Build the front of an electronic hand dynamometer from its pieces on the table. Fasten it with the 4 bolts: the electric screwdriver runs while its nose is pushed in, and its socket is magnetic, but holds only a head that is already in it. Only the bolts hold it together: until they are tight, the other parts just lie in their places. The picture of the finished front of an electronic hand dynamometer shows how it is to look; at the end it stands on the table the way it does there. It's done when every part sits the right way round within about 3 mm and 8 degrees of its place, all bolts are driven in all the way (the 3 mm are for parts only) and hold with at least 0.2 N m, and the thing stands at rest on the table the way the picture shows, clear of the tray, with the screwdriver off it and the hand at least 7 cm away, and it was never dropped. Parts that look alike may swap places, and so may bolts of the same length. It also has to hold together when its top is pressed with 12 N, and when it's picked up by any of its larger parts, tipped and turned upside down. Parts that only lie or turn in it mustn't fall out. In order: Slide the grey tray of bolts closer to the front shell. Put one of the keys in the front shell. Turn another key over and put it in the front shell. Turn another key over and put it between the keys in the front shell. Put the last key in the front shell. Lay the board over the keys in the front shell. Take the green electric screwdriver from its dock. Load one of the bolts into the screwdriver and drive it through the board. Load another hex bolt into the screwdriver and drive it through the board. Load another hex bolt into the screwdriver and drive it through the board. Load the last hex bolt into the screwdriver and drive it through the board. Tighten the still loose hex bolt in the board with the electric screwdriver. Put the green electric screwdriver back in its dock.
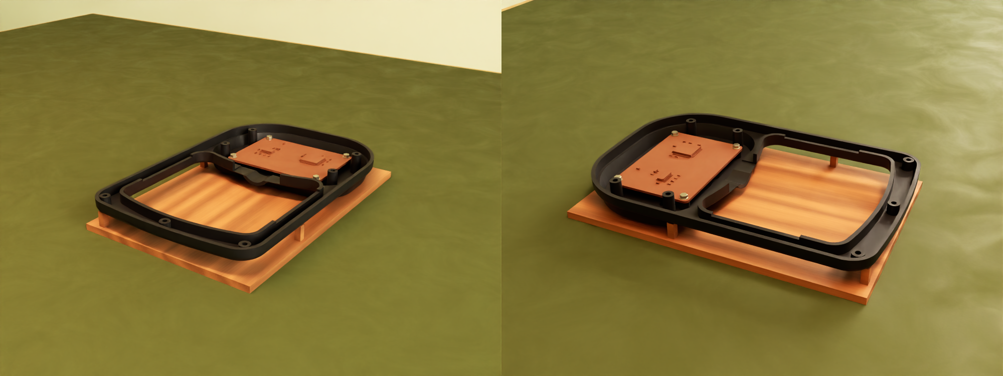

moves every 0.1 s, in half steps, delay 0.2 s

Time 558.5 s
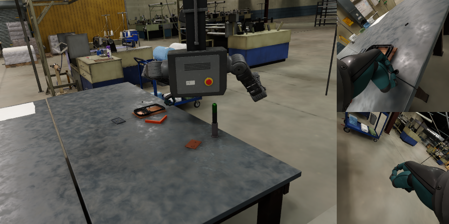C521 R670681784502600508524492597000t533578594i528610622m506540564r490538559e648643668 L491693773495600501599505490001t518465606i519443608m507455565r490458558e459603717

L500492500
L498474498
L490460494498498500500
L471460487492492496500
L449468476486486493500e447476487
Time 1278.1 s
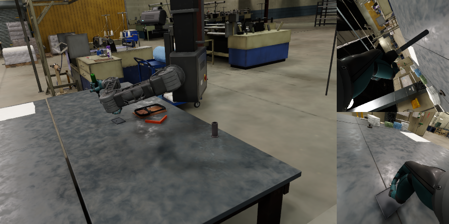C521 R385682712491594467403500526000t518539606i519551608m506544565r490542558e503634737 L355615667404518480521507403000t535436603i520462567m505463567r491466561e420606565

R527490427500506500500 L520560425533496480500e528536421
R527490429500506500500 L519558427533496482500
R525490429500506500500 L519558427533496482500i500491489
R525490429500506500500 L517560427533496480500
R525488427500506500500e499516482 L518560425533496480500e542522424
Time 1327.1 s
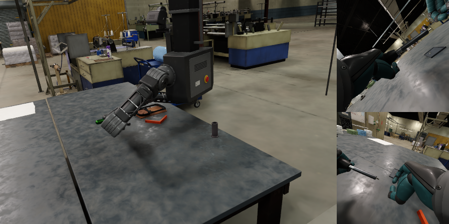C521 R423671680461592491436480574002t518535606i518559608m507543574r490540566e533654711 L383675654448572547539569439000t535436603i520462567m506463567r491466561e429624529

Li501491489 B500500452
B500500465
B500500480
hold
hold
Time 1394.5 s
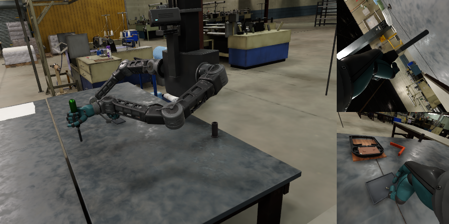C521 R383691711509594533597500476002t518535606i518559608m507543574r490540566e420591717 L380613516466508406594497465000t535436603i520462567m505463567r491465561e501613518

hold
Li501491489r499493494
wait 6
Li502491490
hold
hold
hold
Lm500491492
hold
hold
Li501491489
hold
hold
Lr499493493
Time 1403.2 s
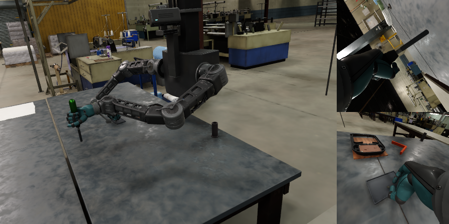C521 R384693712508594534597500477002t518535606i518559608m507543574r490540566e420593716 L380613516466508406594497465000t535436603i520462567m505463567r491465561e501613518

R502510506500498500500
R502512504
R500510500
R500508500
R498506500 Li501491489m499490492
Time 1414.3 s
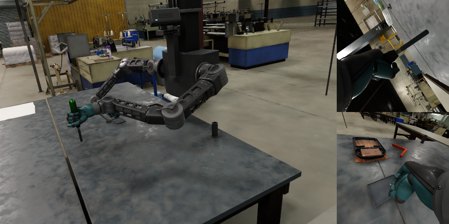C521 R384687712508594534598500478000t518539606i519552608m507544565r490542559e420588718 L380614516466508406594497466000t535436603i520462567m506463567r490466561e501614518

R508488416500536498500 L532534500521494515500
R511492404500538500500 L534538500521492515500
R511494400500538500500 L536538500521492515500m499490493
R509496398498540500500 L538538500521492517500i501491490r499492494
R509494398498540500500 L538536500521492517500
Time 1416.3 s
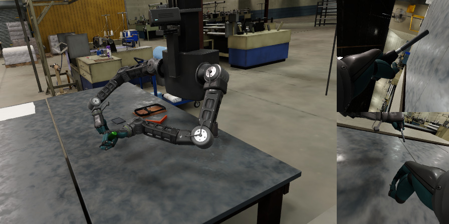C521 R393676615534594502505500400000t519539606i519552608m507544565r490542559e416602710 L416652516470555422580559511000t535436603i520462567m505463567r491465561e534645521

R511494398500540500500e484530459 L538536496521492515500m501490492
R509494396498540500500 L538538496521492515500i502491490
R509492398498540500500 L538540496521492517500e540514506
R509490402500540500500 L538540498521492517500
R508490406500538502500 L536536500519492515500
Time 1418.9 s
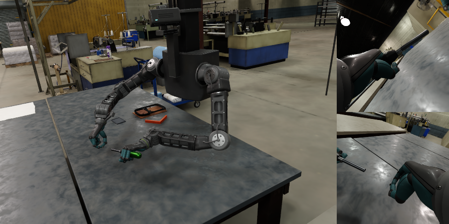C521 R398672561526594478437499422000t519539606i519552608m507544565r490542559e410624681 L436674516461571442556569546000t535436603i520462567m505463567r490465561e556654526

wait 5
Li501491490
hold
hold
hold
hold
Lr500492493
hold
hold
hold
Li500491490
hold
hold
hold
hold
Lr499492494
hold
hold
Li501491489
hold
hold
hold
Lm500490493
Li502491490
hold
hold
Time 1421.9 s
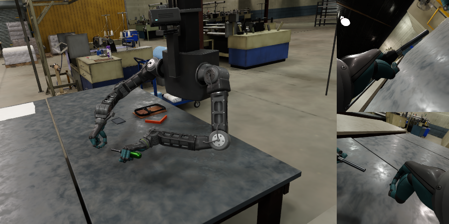C521 R398672561526594478437499422000t519539606i519552608m507544565r490542558e410624681 L436674516461571442556569546000t535436603i520462567m505463567r490465561e556654526

Lr499493493
hold
hold
hold
Li501491489m500491492
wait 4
Rt499503499
Lr500492493
hold
Li500491489
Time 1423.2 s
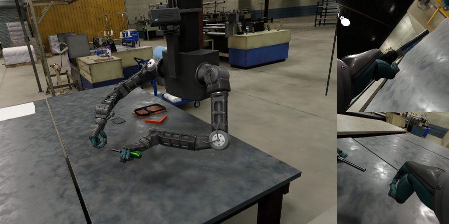C521 R398672561526594478437499422000t518539606i519552608m507544565r490542558e410624681 L436674516461571442556569546000t535436603i520462567m506463567r490466561e556654526

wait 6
Li501491490
hold
Rt501503498
hold
Lr499492494
hold
hold
hold
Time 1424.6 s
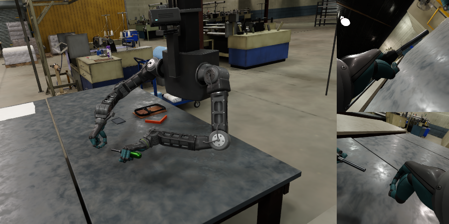C521 R398672561526594478437499422000t518539606i519552608m507544565r490542559e410624681 L436674516461571442556569546000t535436603i520462567m506463567r491465561e556654526

hold
hold
Li502491490
Rt500503499
hold
Lm499490493
hold
hold
Li501491489r499493493
hold
hold
hold
Lm500491492
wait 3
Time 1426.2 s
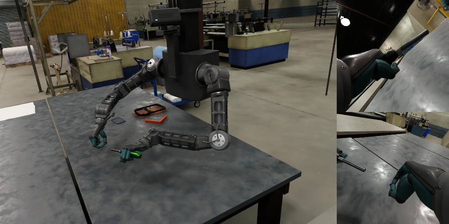C521 R398672561526594478437499422000t518539606i519552608m507544565r490542559e410624681 L436674516461571442556569546000t535436603i520462567m505463567r490465561e556654526

Li501491490m500490492
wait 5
Li500491489
hold
hold
hold
Lm501490493
Lr500492493
Li501491490
hold
hold
hold
Lm499491492
hold
hold
hold
Li502491489
hold
hold
R500500500500500498500 L494500506r499492494
R500500500504500496500 L483502517502500500500
R498500500506498496500 L473504529e469506515
R498500500506498494500 L466506532i501491490
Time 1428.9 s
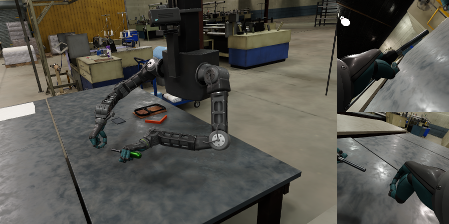C521 R398672560526594479437500422000t518539606i519552608m507544565r490542559e410624681 L435674517461571442556569546000t535436603i520462567m505463567r491465561e555654527

R500500498506498494500 L464508532
R500500498508498494500 L464510534
R500500500506498494500 L466508532502500500500
R500498500506500494500 L473504527
L481502519
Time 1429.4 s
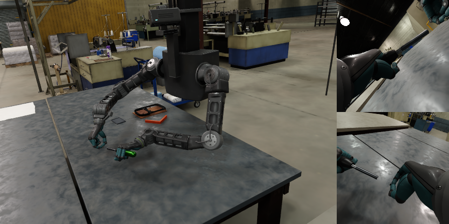C521 R398672561531594485439507421000t518539606i519552608m507544565r490542559e409624678 L427676525461572442556568547000t535436603i520462567m505463567r491465561e546656532

L490500510
Li500491489m500490493
hold
hold
hold
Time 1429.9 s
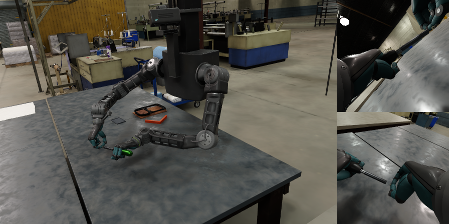C521 R398672561533593487439511422000t518539606i519552608m507544565r490542559e409623677 L423677529461572443556568547000t535436603i520462567m505463567r491465561e542656536

Lr499493493
hold
Rt501503499
Li501491490
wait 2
Lm501491492
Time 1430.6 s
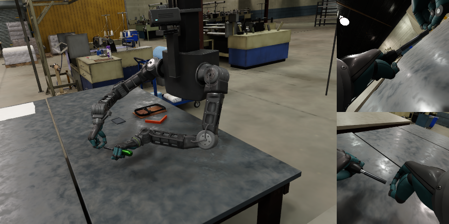C521 R398672561533593487439511422000t518539606i519552608m507544565r490542559e409623677 L423677529460572443556568547000t535436603i520462567m505463567r490465561e542656536

hold
Li502491489
hold
Lm500490492r500492493
hold
Lm499490492
hold
hold
Li501491490
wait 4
Li500491489
hold
Lr499492494
hold
hold
Lm500490493
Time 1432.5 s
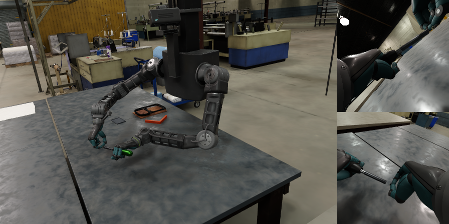C521 R398672561533593487439511422000t519539606i519552608m507544565r490542559e409623677 L423677529460572443556568547000t535436603i520462567m505463567r491465561e542656536

Rt500503498
hold
Li501491490
hold
hold
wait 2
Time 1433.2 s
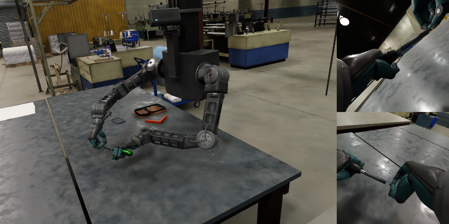C521 R398672561533593487439511422000t519539606i519552608m507544565r490542559e409623677 L423677529460572443556568547000t535436603i520462567m505463567r490465561e542656536

Lm500491492r499493493
Li502491489
hold
hold
hold
hold
hold
hold
Li501491490
hold
hold
hold
hold
hold
hold
Li500491489r500492494
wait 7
Li501491490
hold
hold
Lr499493493
hold
hold
hold
Li502491489m500490493
hold
hold
hold
hold
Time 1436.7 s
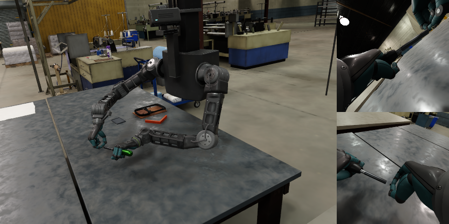C521 R398672561533593487439511422000t519539606i519552608m507544565r490542559e409623677 L423677529460572443556568547000t535436603i520462567m506463567r490466561e542656536

hold
hold
hold
Li501491490
hold
hold
hold
Li500491489
Lm500491492
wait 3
Lr500492494
hold
hold
Li501491490
Ri501496498
hold
hold
Rt499503499
hold
hold
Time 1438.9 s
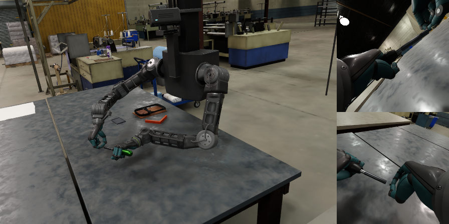C521 R398672561533593487439511422000t519539606i520551608m507544565r490542559e409623677 L423677529460572443556568547000t535436603i520462567m506463567r491465561e542656536

Lr499493493
Li502491489
Lm499490493
hold
hold
Rt501503498
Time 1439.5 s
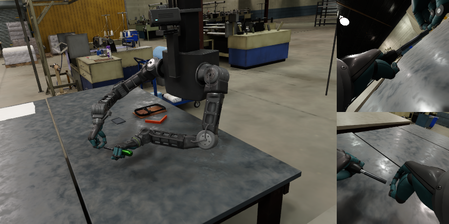C521 R398672561533593487439511422000t518539606i520551608m507544565r490542559e409623677 L423677529460572443556568547000t535436603i520462567m505463567r491466560e542656536

hold
hold
Li501491490
Lr499492494
Lm500490492
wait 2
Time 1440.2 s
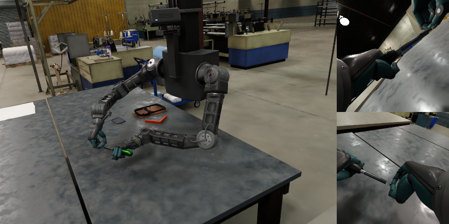C521 R398672561533593487439511422000t518539606i520551608m507544565r490542559e409623677 L423677529460572443556568547000t535436603i520462567m505463567r490465561e542656536

hold
hold
Li500491489
hold
hold
Lm501491492
hold
hold
Li501491489
hold
Lr500493493
Lm500490492
hold
hold
Lm499490492
Li502491490
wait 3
Rt501503499
hold
hold
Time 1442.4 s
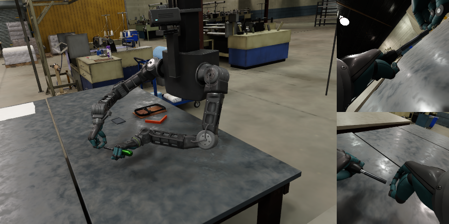C521 R398672561533593487439511422000t518539606i520551608m507544565r490542559e409623677 L423677529460572443556568547000t535436603i520462567m505463567r491465560e542656536

Li501491490
hold
hold
Lm500490493
Lr499492494
Ri500497498 Li500491489
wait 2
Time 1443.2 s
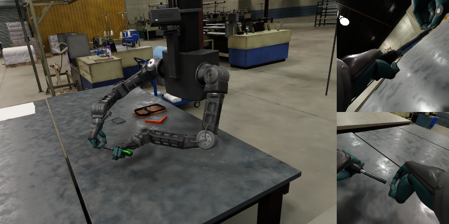C521 R398672561533593487439511422000t518539606i520551608m507544565r490542559e409623677 L423677529460572443556568547000t535436603i520462567m505463567r491465561e542656536

hold
hold
hold
Li501491489
Lm500491492r499493493
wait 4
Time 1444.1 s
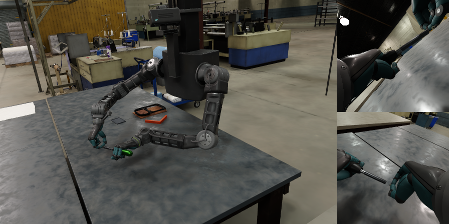C521 R398672561533593487439511422000t518539606i519551608m507544565r490542559e409623677 L423677529460572443556568547000t535436603i520462567m505463567r490465561e542656536

hold
Li502491490
hold
hold
Lr500492493
hold
hold
hold
hold
Li501491490
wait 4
Li500491489
Lr499492494
hold
hold
hold
Rt501504498
R502500498i501496497m500500499r500500499
R504500494500500498500r500501498
R506498492m500500498 Li501491490
R508496494
R508496496
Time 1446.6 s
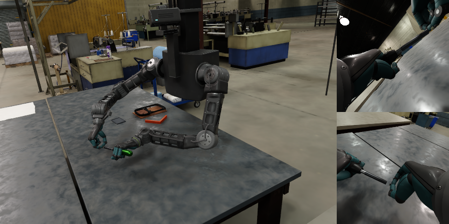C521 R398672560534593487439511422000t519539606i519551608m507544565r490543557e409624676 L423677529460572443556568547000t535436603i520462567m505463567r490465561e542656536

Rm500501499r500500499
R502502496 Lm500490493
R502502494
R500500496
Li502491489r499493493
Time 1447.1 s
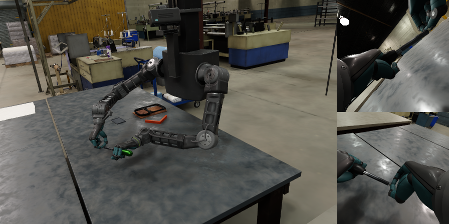C521 R400672559534593487439512422000t519539606i519551608m507545563r490543556e409624676 L423677529460572443556568547000t535436603i520462567m505463567r490465561e542656536

R500500502
R502500502
R504500500
hold
R502498500 Lm500491492
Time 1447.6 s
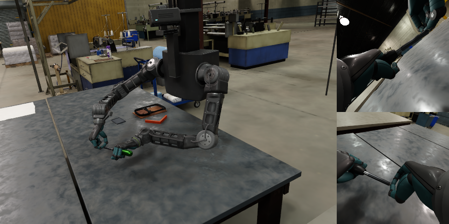C521 R400672559534593487439512422000t519539606i519551608m507545563r490543556e409624675 L423677529460572443556568547000t535436603i520462567m506463567r490465561e542656536

R500496498
hold
R498500496 L500500500i501491490
Lr500492493
R500502498
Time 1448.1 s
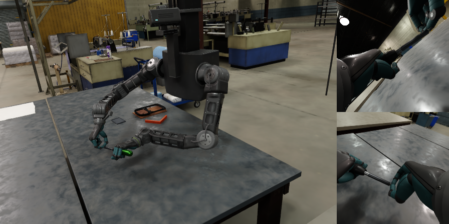C521 R400671559534593487439512422000t519539606i519551608m507545563r490543556e409624675 L423677529460572443556568547000t535436603i520462567m506463567r490466561e542656536

R500502500
R500504500
hold
R502500502 Li500491489
hold
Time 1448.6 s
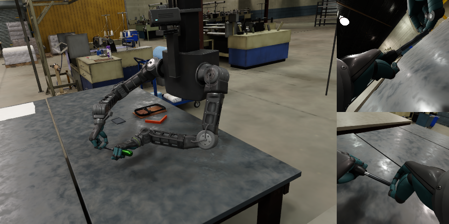C521 R400672559534593487439512422000t519539606i519551608m507545563r490543556e409624675 L423677529461572443556568547000t535436603i520462567m506463567r491465560e542656536

hold
hold
R500500498500500498500 L500498500
R498500498508498492500
R498500498517496487500
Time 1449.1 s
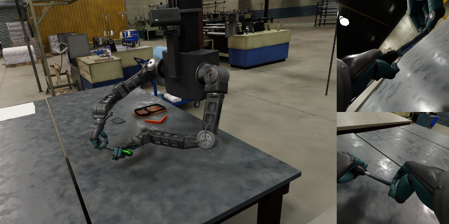C521 R401672559534593487439512422000t519539606i519551608m507545563r490543556e409624675 L423677529460572443556568547000t535436603i520462567m506463567r491465560e542656536

R498500498506500494500 Li501491490
R500498500490502510500t500504498
R502500504477504519500
R504500502475504519500e510500541
R502500500490502508500 Lr499492494
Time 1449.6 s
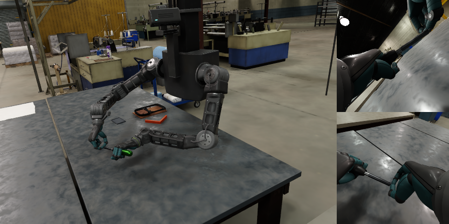C521 R400672559537593490440516422000t519539606i519551608m507545563r490543556e409624673 L423677529460572443556568547000t535436603i520462567m506463567r491465560e542656536

R498498498510498492500
R498498496515498489500
R498500496
R500502502502500498500
hold
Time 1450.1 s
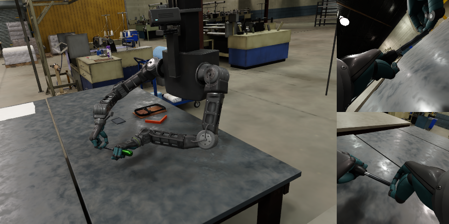C521 R400672558534593486439510422000t519539606i519551608m507545563r490543556e409624675 L423677529460572443556568547000t535436603i520462567m506463567r490465561e542656536

R498500502 Li502491490m499490493
hold
hold
hold
hold
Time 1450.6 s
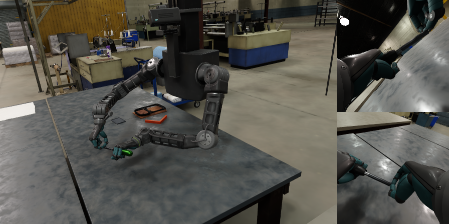C521 R400672559534593487439512422000t519539606i519551608m507545563r490543556e409623675 L423677529461572443556568547000t535436603i520462567m505463567r490465561e542656536

Lr499493493
Li501491489
Lm500491492
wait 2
Rt500503498i501497498
Rt500501500i500499500
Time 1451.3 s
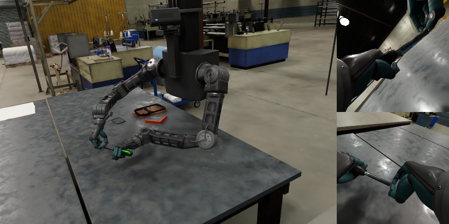C521 R400672559534593487439512422000t519539606i519551608m507545563r490543556e409623675 L423677529461572443556568547000t535436603i520462567m505463567r490465561e542656536

Rt500499500i500501500 Lm500490492
Rt500496500i499504500
Rt500494500i499506500
Rt500497500i499507500m500499503r500499503
Rt499499500m500498507r500499505 Li500491490
